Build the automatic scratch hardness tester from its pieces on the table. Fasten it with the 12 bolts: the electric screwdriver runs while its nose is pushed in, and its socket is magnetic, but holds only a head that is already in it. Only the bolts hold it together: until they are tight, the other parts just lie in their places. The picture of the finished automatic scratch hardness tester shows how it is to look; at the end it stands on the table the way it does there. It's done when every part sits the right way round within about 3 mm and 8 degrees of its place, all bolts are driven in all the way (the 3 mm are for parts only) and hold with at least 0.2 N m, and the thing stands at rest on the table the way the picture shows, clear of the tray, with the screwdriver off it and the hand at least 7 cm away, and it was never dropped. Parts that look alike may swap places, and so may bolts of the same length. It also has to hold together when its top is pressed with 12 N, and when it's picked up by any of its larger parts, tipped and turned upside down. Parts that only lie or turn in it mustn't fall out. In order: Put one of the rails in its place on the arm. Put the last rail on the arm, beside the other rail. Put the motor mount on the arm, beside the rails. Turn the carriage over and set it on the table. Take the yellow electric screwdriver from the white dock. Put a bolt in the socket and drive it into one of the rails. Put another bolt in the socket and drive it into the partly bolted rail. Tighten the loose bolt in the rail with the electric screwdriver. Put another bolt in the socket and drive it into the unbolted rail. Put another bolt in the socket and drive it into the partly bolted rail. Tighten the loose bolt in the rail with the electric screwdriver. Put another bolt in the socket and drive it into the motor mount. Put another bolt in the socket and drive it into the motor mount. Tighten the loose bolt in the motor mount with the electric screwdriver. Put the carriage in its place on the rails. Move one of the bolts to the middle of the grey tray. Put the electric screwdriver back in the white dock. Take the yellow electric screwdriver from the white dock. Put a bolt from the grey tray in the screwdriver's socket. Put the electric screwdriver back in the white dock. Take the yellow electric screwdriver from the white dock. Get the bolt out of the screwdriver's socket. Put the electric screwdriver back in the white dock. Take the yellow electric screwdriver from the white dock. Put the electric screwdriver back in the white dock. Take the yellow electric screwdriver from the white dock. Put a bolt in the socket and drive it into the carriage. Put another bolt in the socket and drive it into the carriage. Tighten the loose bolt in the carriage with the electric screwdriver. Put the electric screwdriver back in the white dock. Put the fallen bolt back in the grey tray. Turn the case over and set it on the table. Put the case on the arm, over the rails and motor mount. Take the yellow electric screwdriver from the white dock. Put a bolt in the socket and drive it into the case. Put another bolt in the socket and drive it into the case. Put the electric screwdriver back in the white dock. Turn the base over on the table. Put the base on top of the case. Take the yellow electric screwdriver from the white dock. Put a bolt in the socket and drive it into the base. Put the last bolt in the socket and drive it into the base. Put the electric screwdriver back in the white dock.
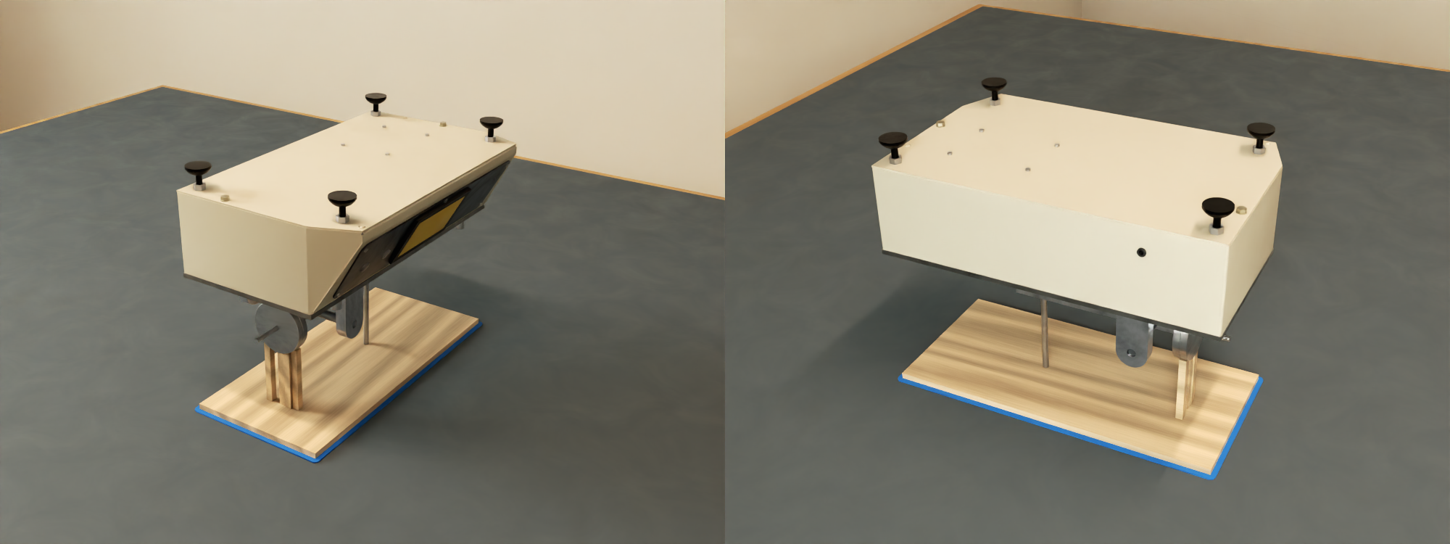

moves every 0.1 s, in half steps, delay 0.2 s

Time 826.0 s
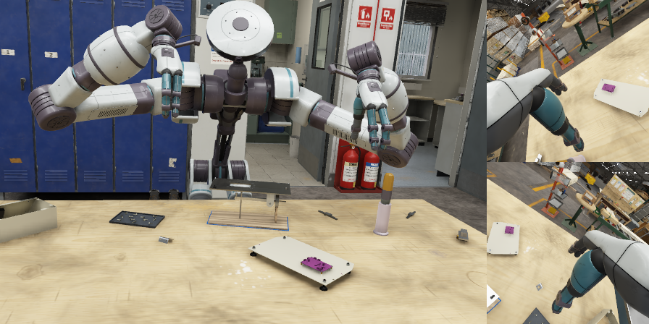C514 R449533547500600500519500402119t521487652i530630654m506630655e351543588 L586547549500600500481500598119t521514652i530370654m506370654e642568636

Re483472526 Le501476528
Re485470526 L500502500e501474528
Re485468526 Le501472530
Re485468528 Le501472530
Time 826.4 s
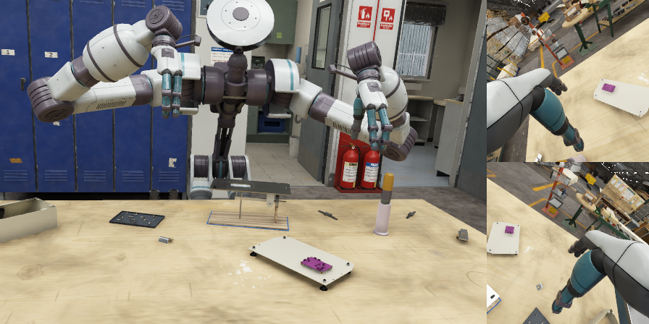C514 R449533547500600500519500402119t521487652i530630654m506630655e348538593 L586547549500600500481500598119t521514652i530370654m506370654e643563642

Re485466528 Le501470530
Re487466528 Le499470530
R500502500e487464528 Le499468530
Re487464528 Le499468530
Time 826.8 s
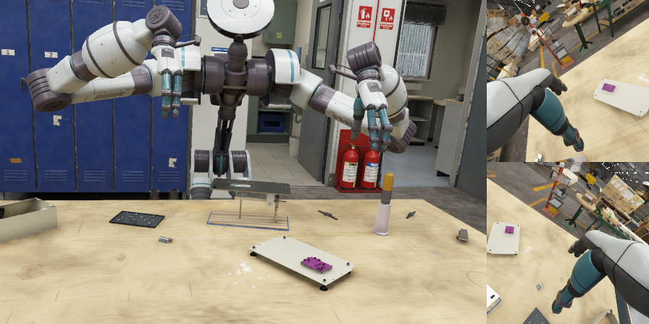C514 R449533547500600500519500402119t521487652i530630654m506630655e345531598 L586547549500600500481500598119t521514652i530370654m506370654e643557648

Re489464526 Le497466528
Re491464524 Le497468528
Re491464524 Le497468526
R500500500e491466522 Le497468524
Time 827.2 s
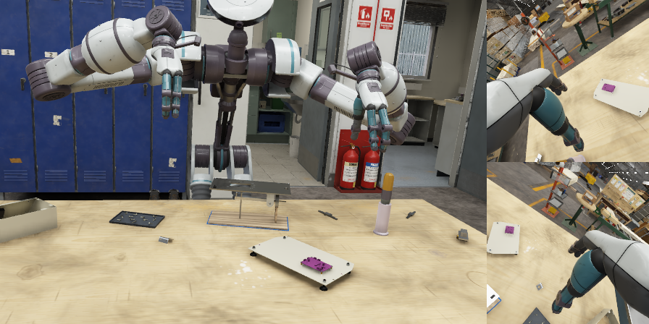C514 R449533547500600500519500402119t521487652i530630654m506630655e342524604 L586547549500600500481500598119t521514652i530370654m506370654e643550654

R500498500e493468520 Le497470522
Re493470520 Le497472520
R500498500e495472518 L500498500e495474518
Re496476516 L500496500e496476516
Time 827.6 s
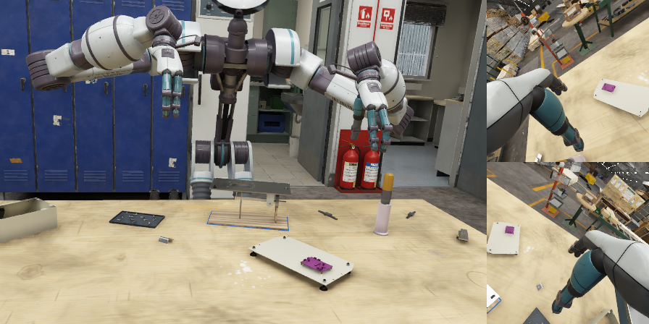C514 R449533547500600500519500402119t521487652i530630654m506630655e341516608 L586548549500600500481500598119t521514652i530370654m506370654e642543659

Re498478514 Le496478514
R500498500
Re498484510 L500496500e498484510
hold
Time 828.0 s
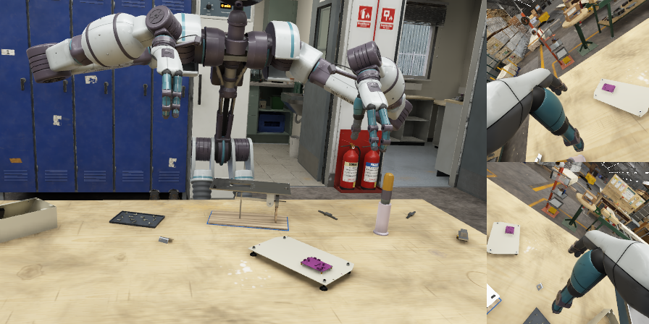C514 R449533547500600500519500402119t521487652i530630654m506630655e340511611 L586547549500600500481500598119t521514652i530370654m506370654e641538662

R500490500
hold
R500496500
hold
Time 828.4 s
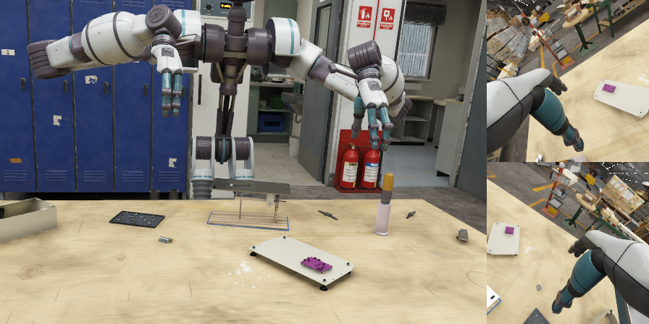C514 R449533547500600500519500402119t521487652i530630654m506630655e340509613 L586547549500600500481500598119t521514652i530370654m506370654e641536664

hold
hold
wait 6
L500500504500502500500
L500506514500510500500
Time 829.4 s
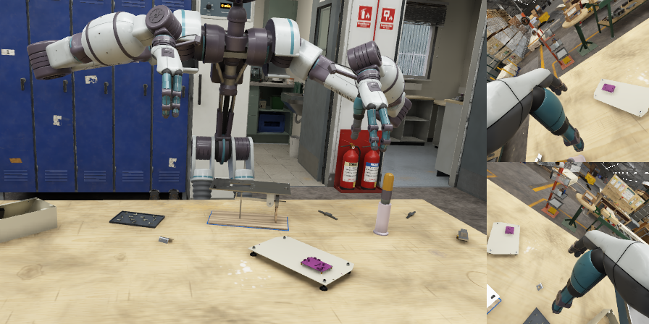C514 R449533547500600500519500402119t521487652i530630654m506630655e339509613 L586547549500600500481500598119t521514652i530370654m506370654e641536664

L499516530500520500500
L501528550500534500500
L502538566500546500500
L502542574500552502500
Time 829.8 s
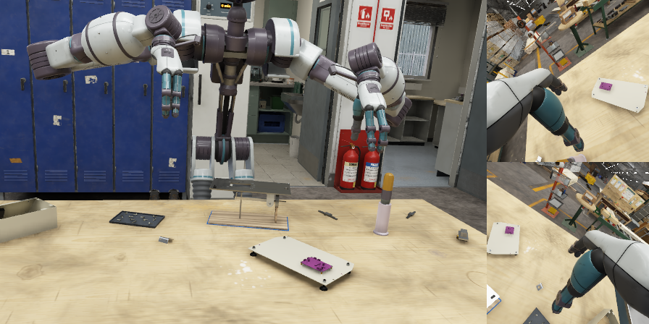C514 R449533547500600500519500402119t521487652i530630654m506630655e339509613 L586549552500600500488500599119t521514652i530370654m506370654e643536668

L502538568500548502500e531452593
L503528548500536502500
L503516528500522502500
L500514514
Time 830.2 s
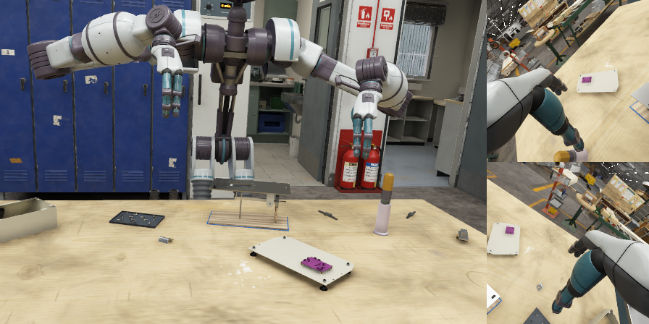C514 R450533548500600500519500402119t521487652i530630654m506630655e339509613 L586557566501600500523500597119t521514652i530370654m506370654e650529687

hold
hold
hold
hold
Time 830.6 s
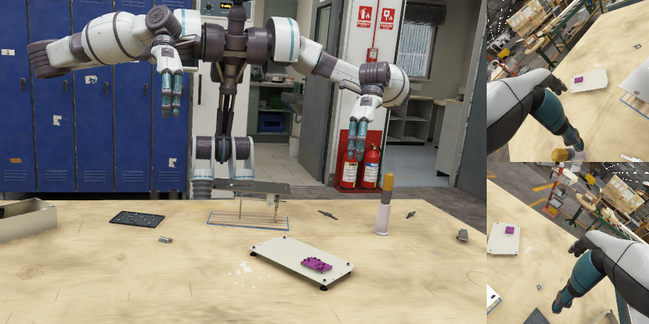C514 R449533547500600500519500402119t521487652i530630654m506630655e339508613 L586559570500600500532500595119t521514652i530370654m506370654e651525692

hold
L500500500500502500500
hold
hold
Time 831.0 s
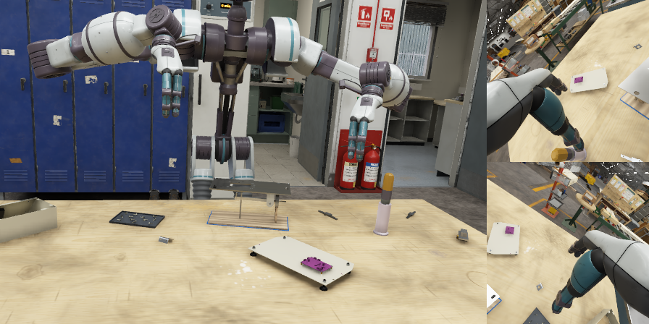C514 R449533547500600500519500402119t521487652i530630654m506630655e339508613 L587559570500600500532500595119t521514652i530370654m506370654e651525692

hold
R502500502500500498500
R506504504502500496500
R512506506506500492500
R518508509510502488500
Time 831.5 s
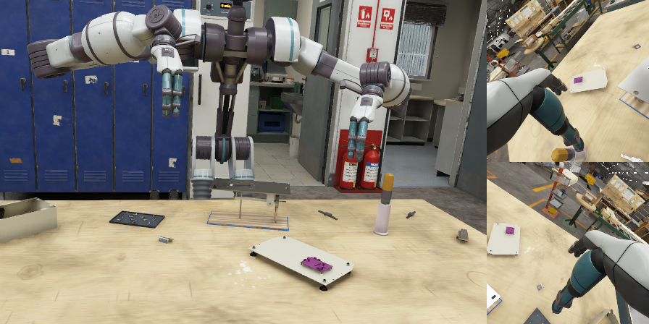C514 R450533548501600500519500402119t521487652i530630654m506630655e339508613 L587559570500600500533500594119t521514652i530370654m506370654e651525692

R522512513512502484500
R526514517515502482500e496500504
R531514521517504478500
R535512525521506473500
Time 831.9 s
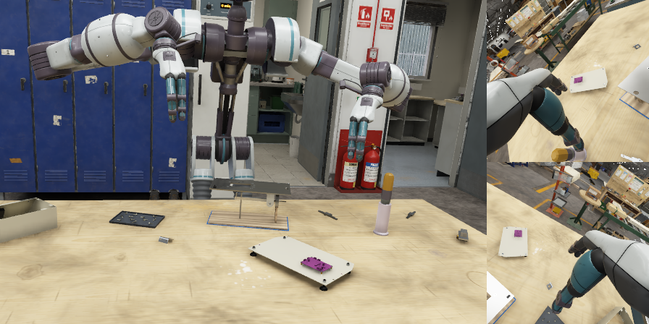C514 R454535550510599508518506402119t521487652i530630654m506630655e340510613 L587559570500600500533500595119t521514652i530370654m506370654e651525692

R541512527525506469500e494504508
R543508529527508467500
R547502531531510465500e496502508
R549496531535514461500
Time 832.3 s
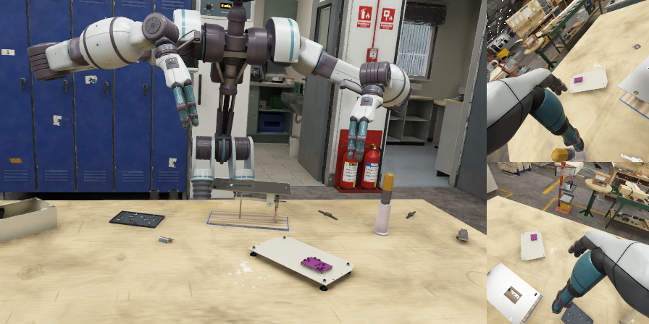C514 R463538556529593523517518403119t521487652i530630654m506630655e339510614 L586559570500600500533500595119t521514652i530370654m506370654e652525692

R549492531541516459500e494504512
R549490529545520457500
R547476523549522455500e492504514
R545470519553526453500
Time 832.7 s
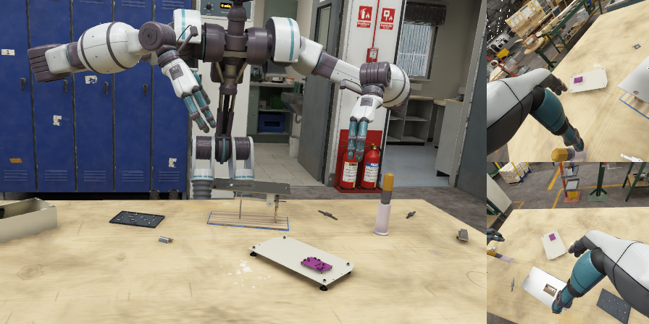C514 R475536564556572541515539409119t521486652i530630654m506630655e338512616 L586559570500600500533500594119t521514652i530370654m506370654e651525692

R542462509557530452500e490504514
R536460501561532452500
R528452489565534452500e492506516
R523446475569536452500
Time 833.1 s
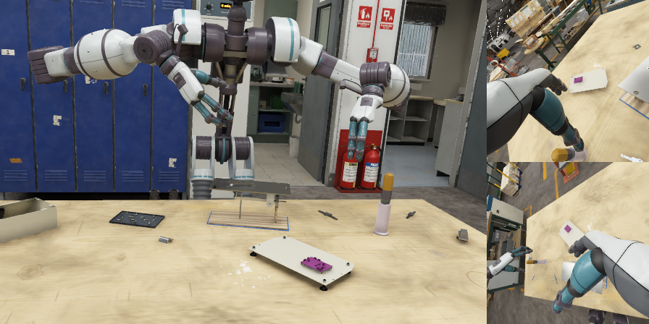C514 R486527568583530547517567428119t521486652i530630654m506630654e337513618 L586560570500600500533500594119t521514652i530370654m506370654e651525692

R515450462575538452500e494504514
R509454452583540450500
R502454442589542451500e496506510
R496464436597542453500
